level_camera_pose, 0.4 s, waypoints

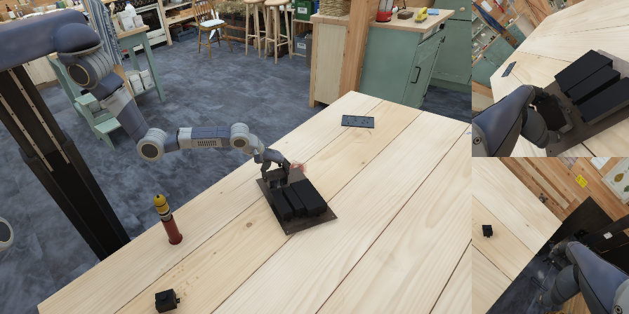R -585 480 232, 0 100 1, 79 1 -61, 76, tips 15 1 124, 21 92 125, 4 92 125, -13 93 121, -27 92 108. L 62 744 790, 0 100 -5, -96 -2 -29, 66, tips 15 -9 124, 21 -90 125, 4 -90 125, -13 -90 122, -27 -86 110. Base. Camera 1562, -7 62 78, 99 12 0
R354620308500600501579501439076t500500500i500500500m500500500r500500500l500500500 L516686447500600495404498471066t500500500i500500500m500500500r500500500l500500500 B500500500

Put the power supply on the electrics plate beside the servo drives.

Rm500501500r500500501l500502500 L516688447500600495404499471051t502458489i499527498m500514498r500507500
